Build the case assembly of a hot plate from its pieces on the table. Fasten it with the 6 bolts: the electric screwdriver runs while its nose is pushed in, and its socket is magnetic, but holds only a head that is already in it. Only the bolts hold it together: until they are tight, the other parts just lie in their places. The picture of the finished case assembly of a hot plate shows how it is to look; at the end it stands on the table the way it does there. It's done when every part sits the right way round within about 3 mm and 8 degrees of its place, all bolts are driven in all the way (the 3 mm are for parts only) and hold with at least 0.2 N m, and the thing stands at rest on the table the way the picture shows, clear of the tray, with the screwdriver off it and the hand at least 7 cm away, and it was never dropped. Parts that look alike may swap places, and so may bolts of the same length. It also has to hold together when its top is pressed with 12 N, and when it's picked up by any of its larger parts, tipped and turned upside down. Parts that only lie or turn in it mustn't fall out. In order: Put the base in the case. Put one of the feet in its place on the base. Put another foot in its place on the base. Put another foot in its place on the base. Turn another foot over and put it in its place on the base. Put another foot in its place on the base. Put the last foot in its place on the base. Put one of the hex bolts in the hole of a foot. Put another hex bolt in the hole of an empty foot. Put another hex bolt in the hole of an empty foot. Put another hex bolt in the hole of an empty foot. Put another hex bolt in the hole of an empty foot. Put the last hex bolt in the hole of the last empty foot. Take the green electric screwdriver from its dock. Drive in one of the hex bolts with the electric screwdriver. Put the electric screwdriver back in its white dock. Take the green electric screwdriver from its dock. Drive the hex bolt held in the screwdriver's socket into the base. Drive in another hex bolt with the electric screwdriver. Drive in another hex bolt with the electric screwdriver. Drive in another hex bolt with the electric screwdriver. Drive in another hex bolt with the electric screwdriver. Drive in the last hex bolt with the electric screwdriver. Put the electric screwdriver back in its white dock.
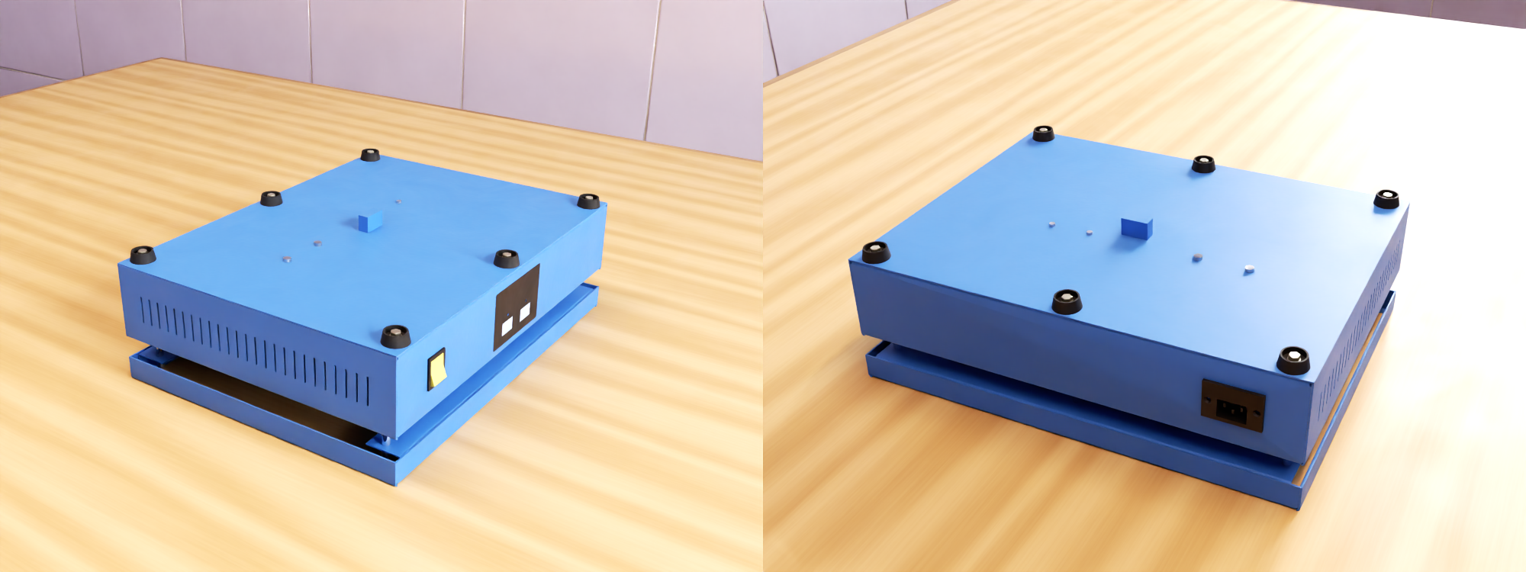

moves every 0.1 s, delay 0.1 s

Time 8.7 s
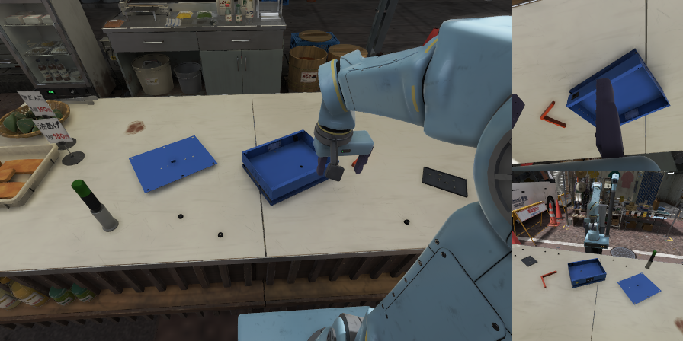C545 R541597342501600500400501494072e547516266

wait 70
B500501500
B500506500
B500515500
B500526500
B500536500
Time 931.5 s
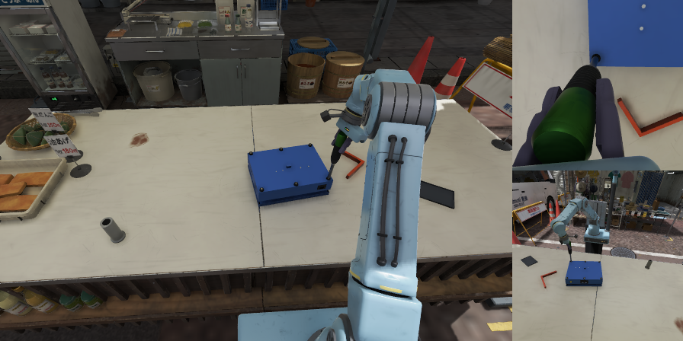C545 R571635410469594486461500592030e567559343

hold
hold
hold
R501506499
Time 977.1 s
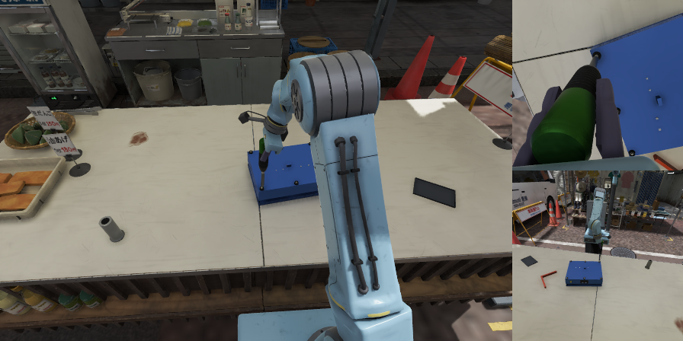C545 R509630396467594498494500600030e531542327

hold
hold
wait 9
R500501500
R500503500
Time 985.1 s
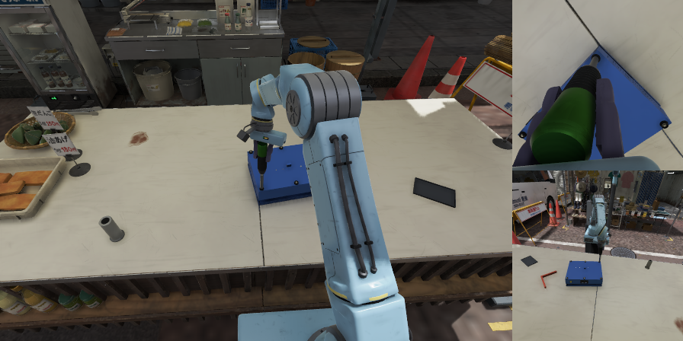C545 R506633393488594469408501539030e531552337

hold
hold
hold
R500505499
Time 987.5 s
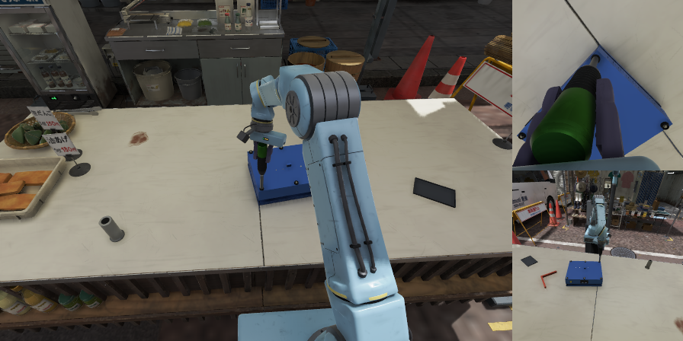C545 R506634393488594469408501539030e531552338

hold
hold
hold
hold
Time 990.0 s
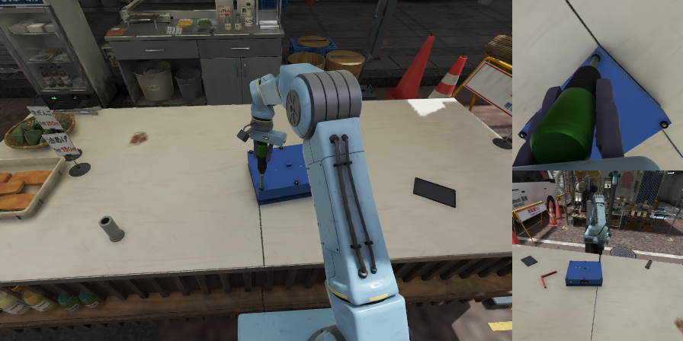C545 R506633393488594469408501539030e531551337

R500493500
R500494500
R500494500
R500494500
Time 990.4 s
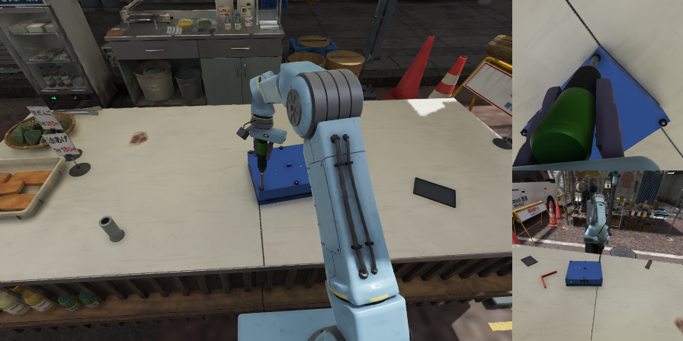C545 R506631393488594469408501539030e532551336

R500496500
hold
R500499500
hold
hold
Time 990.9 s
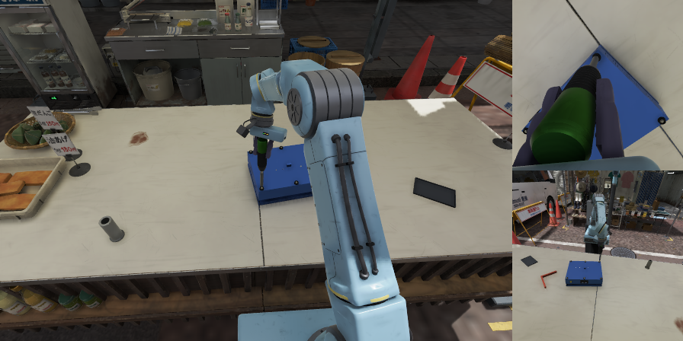C545 R505629393488594469408501539030e532550336

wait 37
R499498500
R495496498500502500500
R490493497500504500500
R478489493500509500500
R467485491500513500500
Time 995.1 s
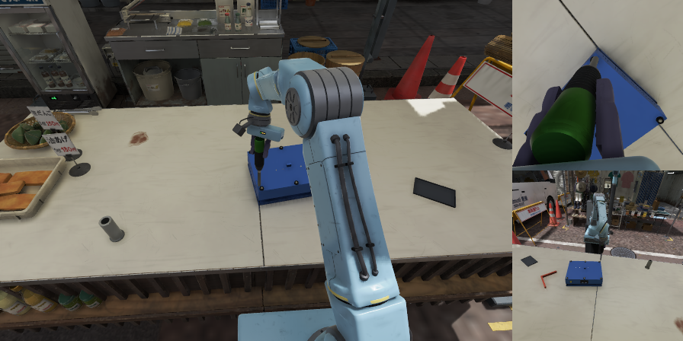C545 R500627392485594470411501545030e530549334

R458483488500516500500
R455483488500517500500
R453483487500518500500
R453482487500519500500
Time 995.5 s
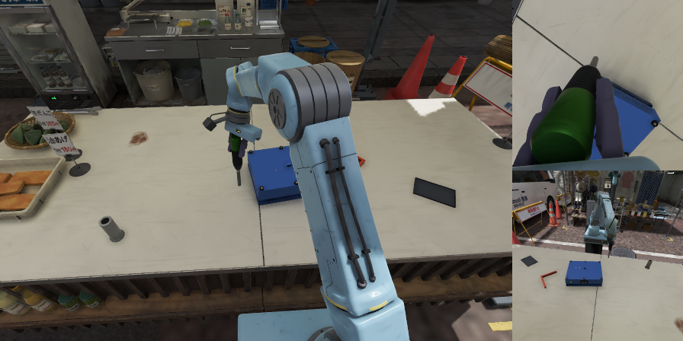C545 R481620386479594475425501566030e522545328

R453485488500519500500
R452490489500519500500
R452495488500519500500
R451498487500519501500
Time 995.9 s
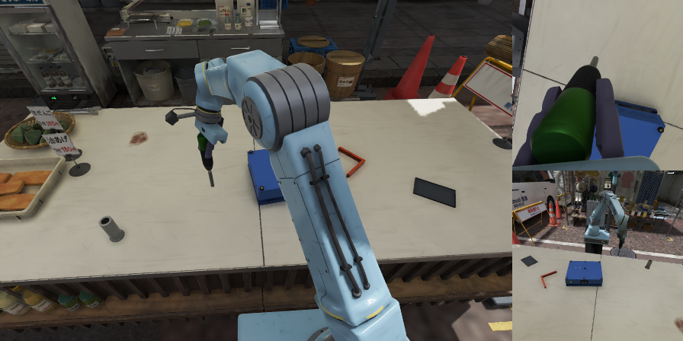C545 R460615381472595482447500585030e512544321

R451499486500519501500
R450498485500519500500
R450499485500519500500
R450500486500520500500
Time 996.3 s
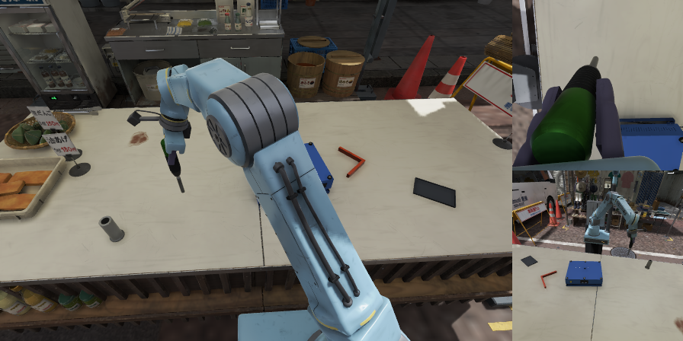C545 R438615375468594491474500597030e500546315

R451501487500519500500
R450502486500519500500
R451506487500519500500
R452508488501519500500
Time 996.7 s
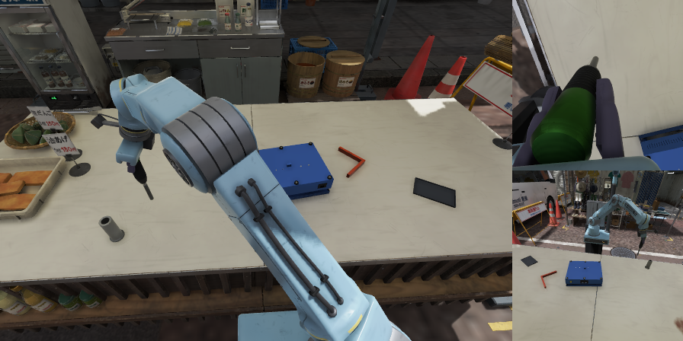C545 R417617369467594501503500600030e487552309

R452510487501519500500
R451511486500519500500
R453512487500518501500
R456512489501517501500
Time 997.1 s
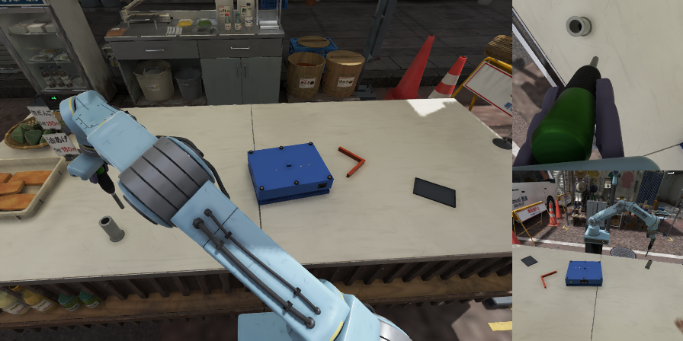C545 R396621364469594511531499595030e472565303

R467513491501513500500
R477515494500509500500
R489513498
R498509501500501500500
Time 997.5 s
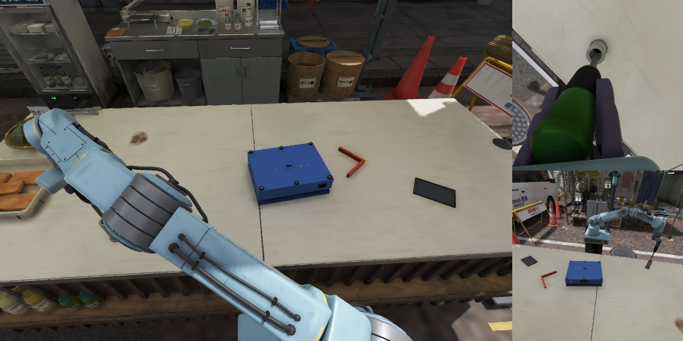C545 R385627361470594516545499589030e465577303

R501503501
hold
hold
hold
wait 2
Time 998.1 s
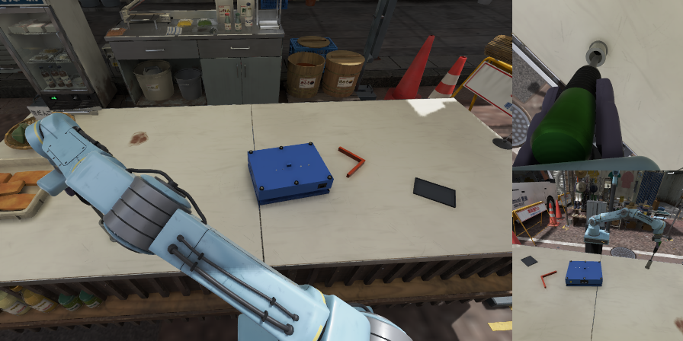C545 R385628361471594516545499589030e465578303

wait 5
R500501500
R500507500e499507498
R500515500e499516498
R500521499e500523499
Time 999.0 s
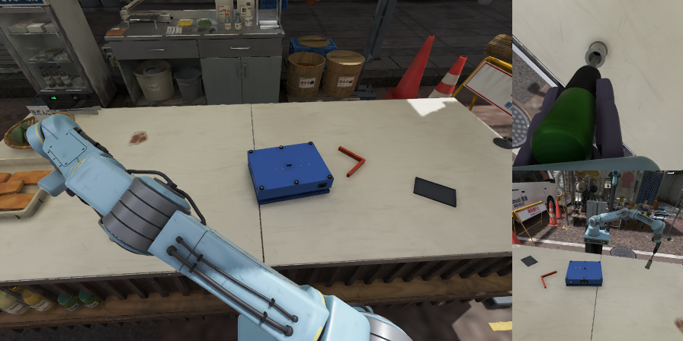C545 R385629361470594516545499589030e464578302

R500525500e501527499
R501528500e501530499
R500528499e502531500
R500525499e503529500
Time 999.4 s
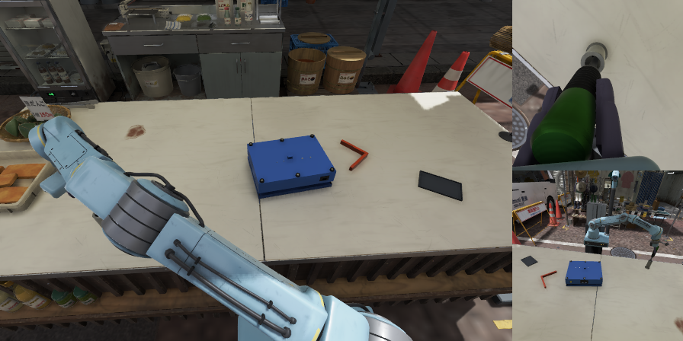C545 R385631361471594516545499589030e464579302

R501520499e504526500
R501515499e504520500
R501506499e504512501
R501500500
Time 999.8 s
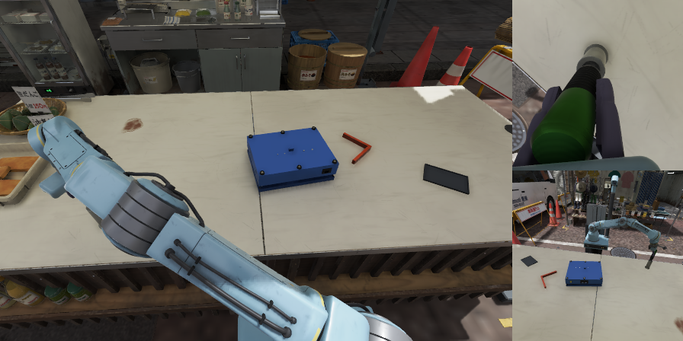C545 R385629361471594516545499589030e464578302

hold
hold
hold
hold
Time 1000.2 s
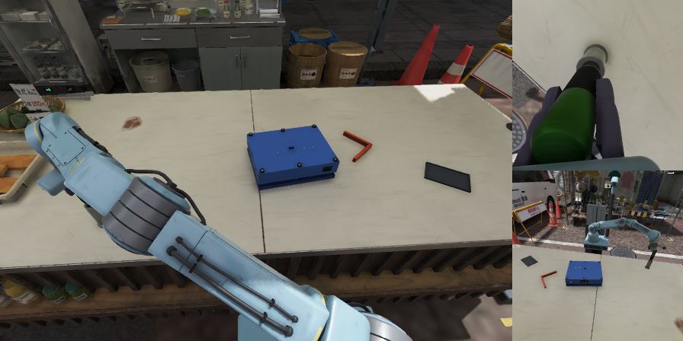C545 R385628361470594516545499589030e465578302

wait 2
R500500500
R500502500
R500505500e500504499
R500507500e500508499
R500508500e501509500
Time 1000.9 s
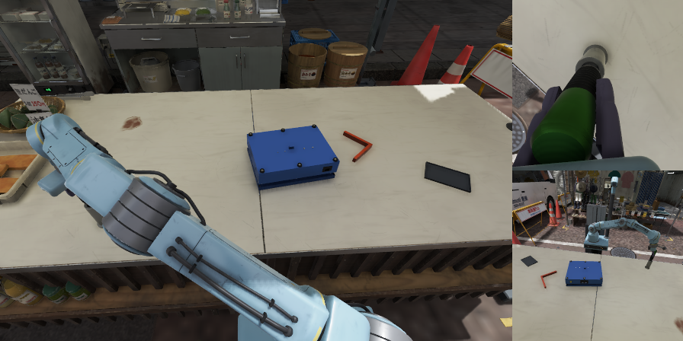C545 R385629361471594516545499589030e464579302

R500507499
R501505499e501506500
R501505499
R500499500500500500500
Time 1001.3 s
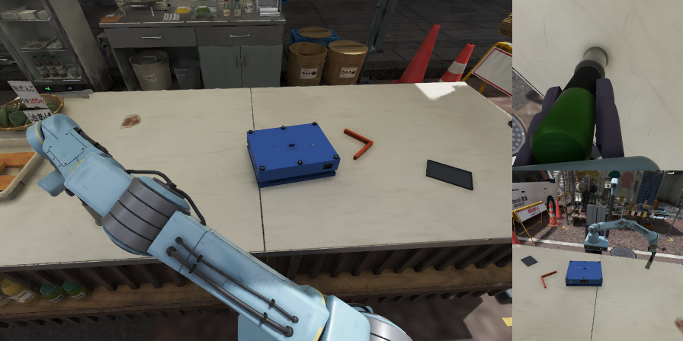C545 R384627361469594517545499589030e465577302

hold
hold
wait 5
R500500500500500500517
hold
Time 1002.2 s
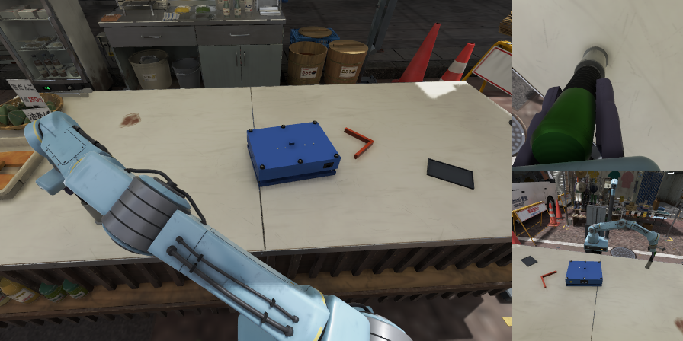C545 R385627361470594517545499589031e465577302

hold
hold
hold
hold
hold
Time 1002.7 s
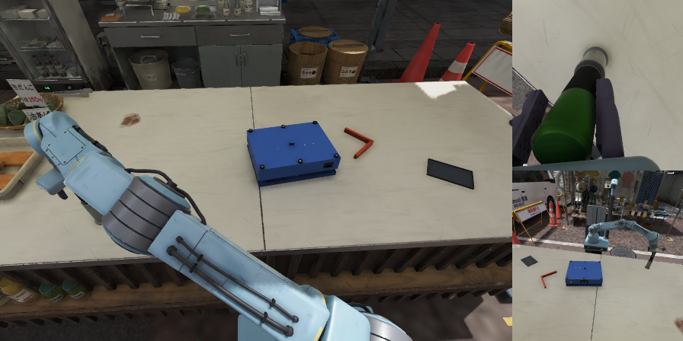C545 R384627361470594517545499589047e465577302

R501500501
R502498502
R503494502
R505488501
R508479500
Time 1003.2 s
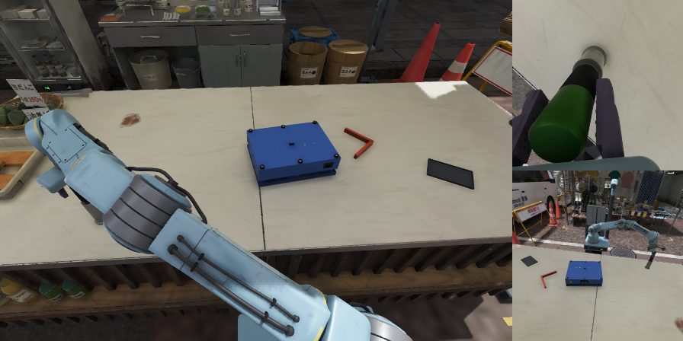C545 R386624362470594516545499589047e466575302

R510471498
R508466497
R506466497e506485499
R504472498
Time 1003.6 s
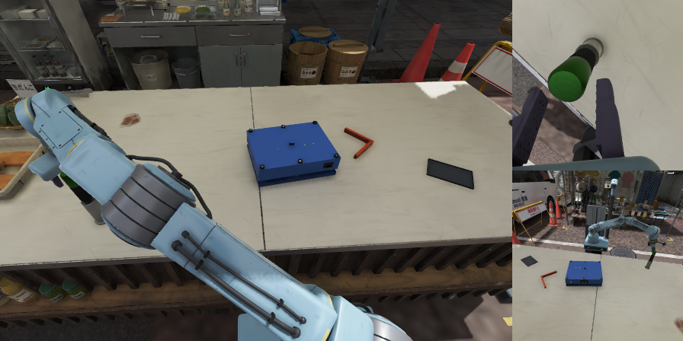C545 R389611361470594517545499589047e469569301

R503482498
R501493500
hold
hold
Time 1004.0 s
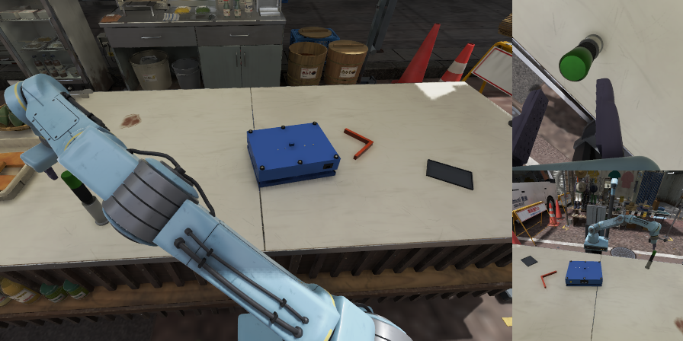C545 R390607361470594517545499589047e470568301

hold
hold
hold
hold
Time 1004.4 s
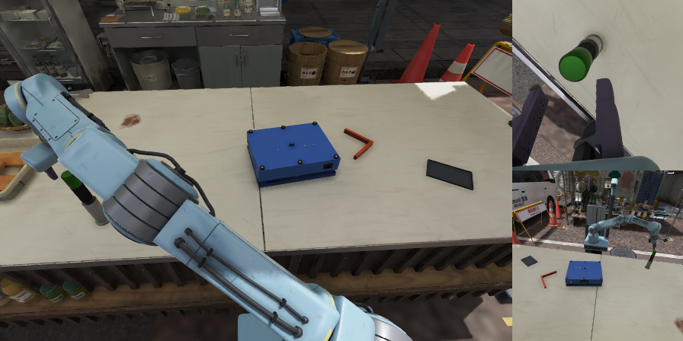C545 R390607361470594517545499589047e470568301

hold
hold
hold
hold
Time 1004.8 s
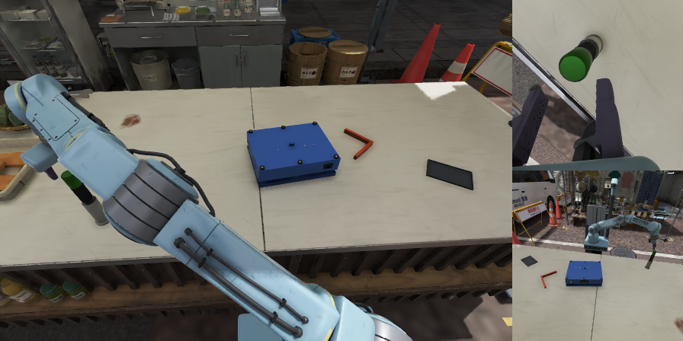C545 R390607361470594517545499589047e469568301

done
